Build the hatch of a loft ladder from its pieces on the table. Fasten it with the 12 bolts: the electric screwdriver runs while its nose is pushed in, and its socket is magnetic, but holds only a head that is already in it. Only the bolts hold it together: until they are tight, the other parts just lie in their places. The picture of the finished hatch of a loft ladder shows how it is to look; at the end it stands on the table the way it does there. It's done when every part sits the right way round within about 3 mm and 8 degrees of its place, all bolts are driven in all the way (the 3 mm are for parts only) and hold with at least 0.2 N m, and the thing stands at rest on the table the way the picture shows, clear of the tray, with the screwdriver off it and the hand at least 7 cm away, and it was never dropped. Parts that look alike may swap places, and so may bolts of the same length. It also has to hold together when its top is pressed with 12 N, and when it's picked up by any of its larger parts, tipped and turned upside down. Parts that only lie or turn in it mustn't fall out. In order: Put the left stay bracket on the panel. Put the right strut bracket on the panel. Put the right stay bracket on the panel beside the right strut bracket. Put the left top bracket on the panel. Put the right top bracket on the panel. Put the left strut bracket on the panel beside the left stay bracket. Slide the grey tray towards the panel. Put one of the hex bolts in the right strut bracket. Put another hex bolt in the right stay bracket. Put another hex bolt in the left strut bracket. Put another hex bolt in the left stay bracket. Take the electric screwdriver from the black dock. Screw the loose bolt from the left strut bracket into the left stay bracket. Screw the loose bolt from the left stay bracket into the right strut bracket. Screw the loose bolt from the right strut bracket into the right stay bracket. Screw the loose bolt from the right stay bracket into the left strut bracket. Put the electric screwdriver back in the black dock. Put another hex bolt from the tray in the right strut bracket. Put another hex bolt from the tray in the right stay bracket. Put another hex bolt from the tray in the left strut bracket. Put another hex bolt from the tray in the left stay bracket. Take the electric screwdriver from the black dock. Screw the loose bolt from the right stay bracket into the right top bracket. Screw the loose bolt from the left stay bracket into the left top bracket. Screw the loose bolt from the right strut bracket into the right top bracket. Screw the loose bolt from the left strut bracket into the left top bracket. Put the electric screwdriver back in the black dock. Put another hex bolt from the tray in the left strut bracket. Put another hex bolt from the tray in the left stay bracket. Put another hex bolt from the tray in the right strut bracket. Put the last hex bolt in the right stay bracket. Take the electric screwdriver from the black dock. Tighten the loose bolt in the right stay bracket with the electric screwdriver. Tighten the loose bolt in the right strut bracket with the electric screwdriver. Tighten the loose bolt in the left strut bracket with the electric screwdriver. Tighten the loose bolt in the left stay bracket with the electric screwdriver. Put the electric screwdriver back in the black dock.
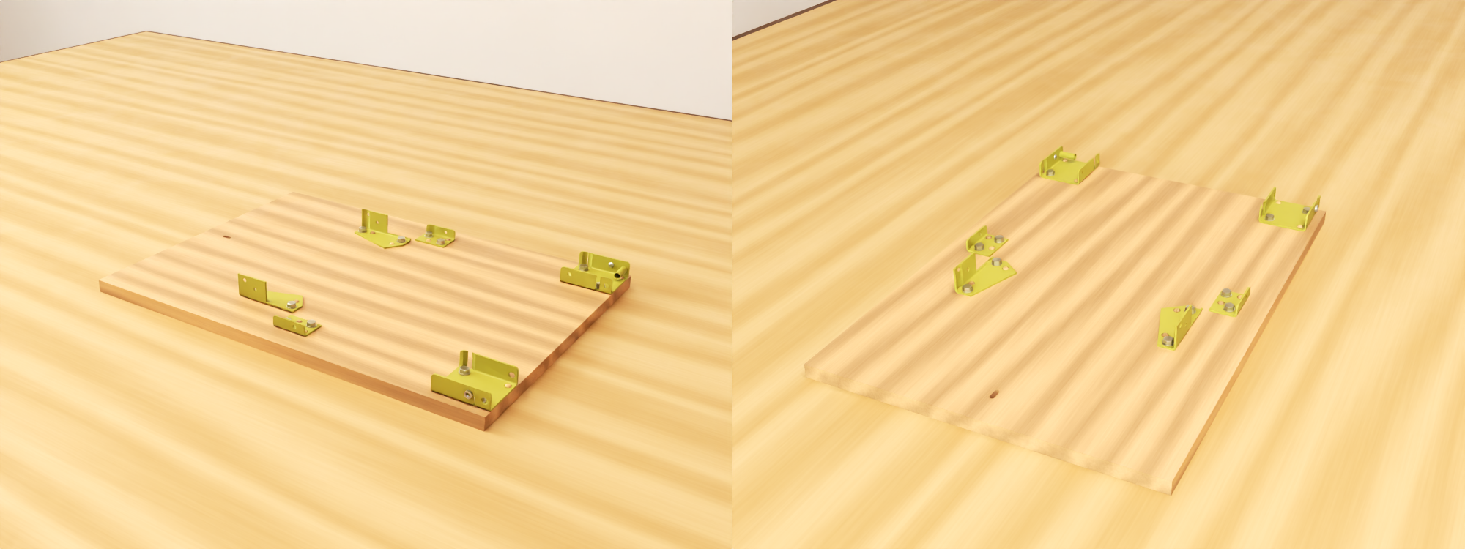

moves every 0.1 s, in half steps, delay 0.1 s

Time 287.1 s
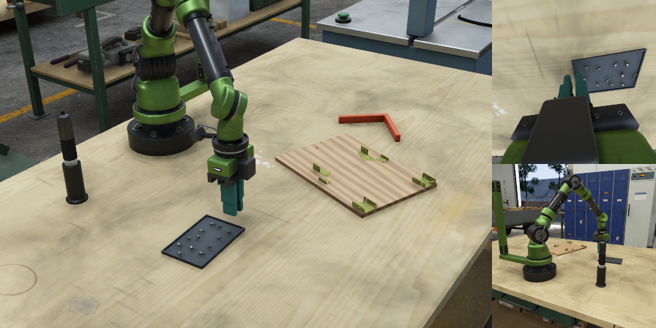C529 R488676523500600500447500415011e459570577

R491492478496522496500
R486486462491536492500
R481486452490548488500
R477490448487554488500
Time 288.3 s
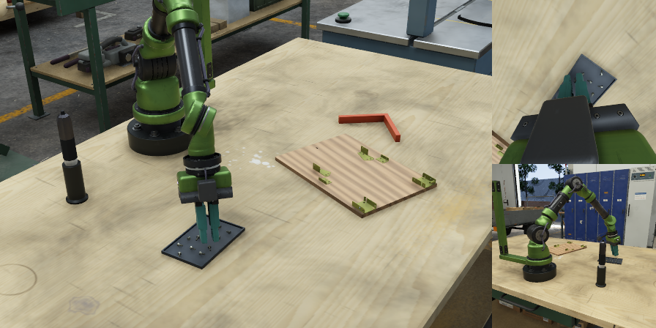C529 R477678500505597475402500481011e460573574

hold
R500500500
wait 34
R500500500499500501500
R500500500493500499500
R500502500486500498500
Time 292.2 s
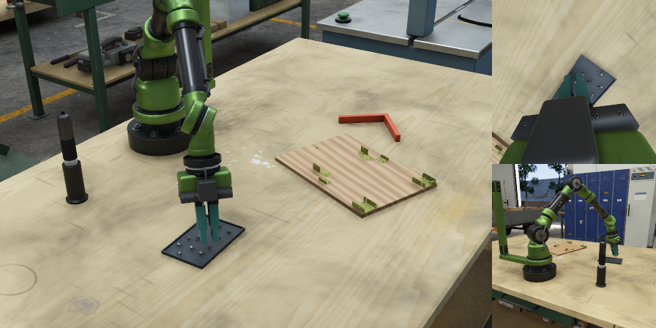C529 R477678500505596474402500480011e460573574

R501504501474500495500
R503506503466500493500
R500508503459498491500
R500508503459498491500
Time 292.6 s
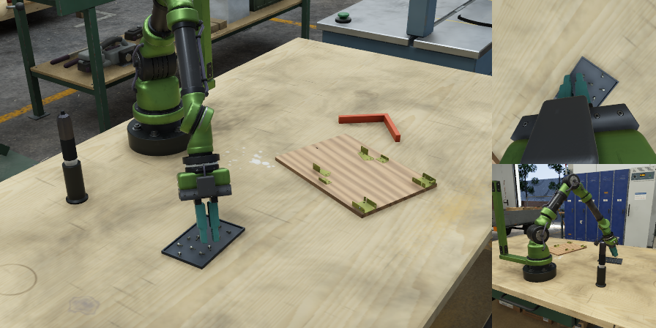C529 R477679501509588454402500480011e460570577

R500508503462500491500
R499508501466500493500
R500510500476498497500
R503510500487498499500
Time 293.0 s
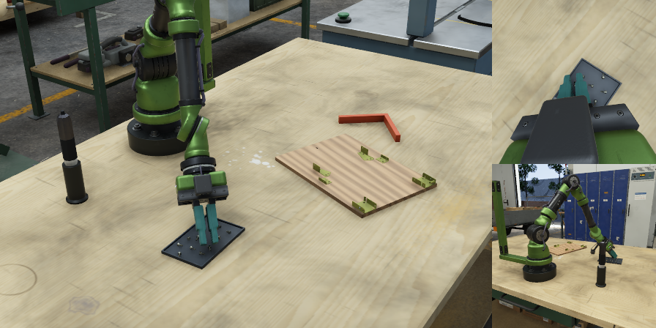C529 R477681501514572432402500480011e461571577

R501508499
R501508499499500499500
hold
hold
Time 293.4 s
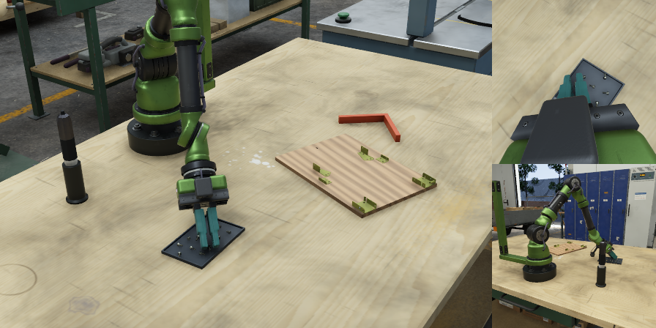C529 R477682501515569429402500480011e462573575

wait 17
R499504501501500501489
hold
hold
hold
hold
hold
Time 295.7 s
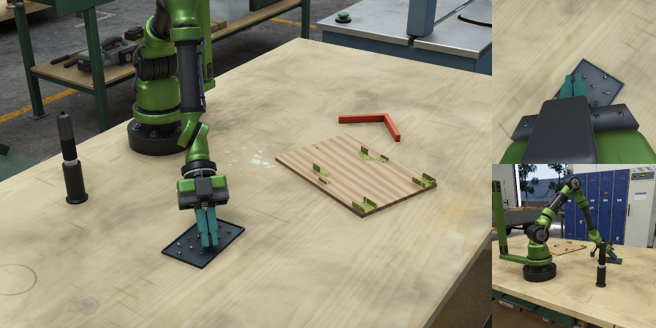C529 R477682501515569429402500480006e463573575

hold
hold
hold
hold
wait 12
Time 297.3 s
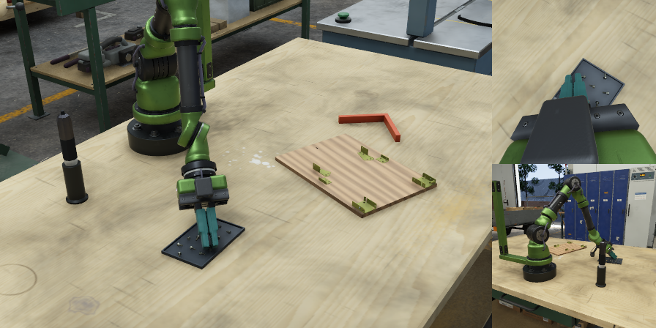C529 R477682501515569429402500480006e463573575

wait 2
R500502503
R500498503
R499490501503500500500
R499482499510500501500
R501478496523500505500
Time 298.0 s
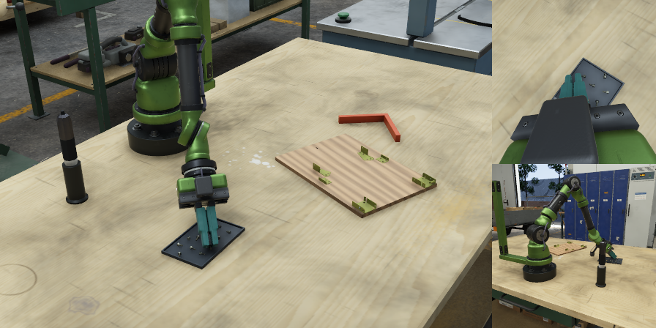C529 R477682501514570430402500480006e462572576

R501480496536500509500
R503484497547500511500
R500488497554500512500
R500490500558500511500
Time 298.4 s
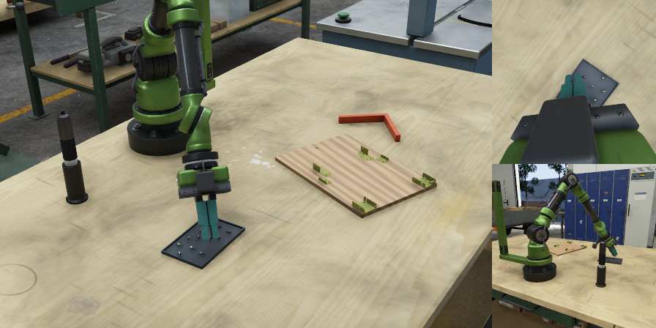C529 R477677501510586449402499480006e460569579

R502490504558500511500
R513490512551500510500
R528494523540500510500
R551498539524500506500
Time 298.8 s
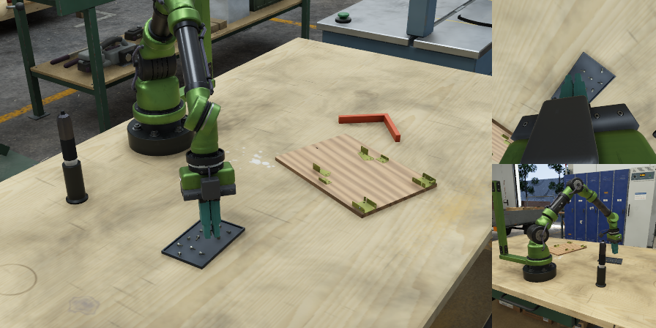C529 R478675501502599488402500479006e461576571

R570500554511498502500
R579500565
R580500570500498500500
R577500572500496500500
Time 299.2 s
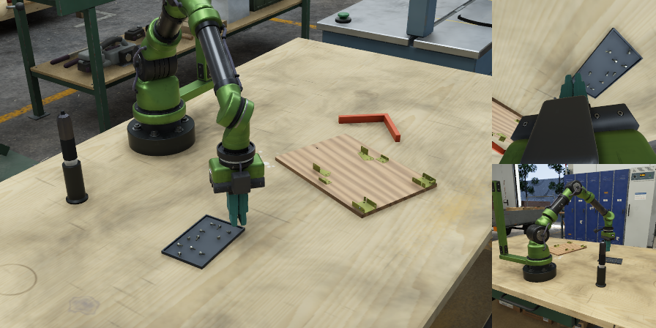C529 R492674512499600500403499478006e468576574

R576500574501496499500
R576498574
R576498577500498500500
R575500578500496500500
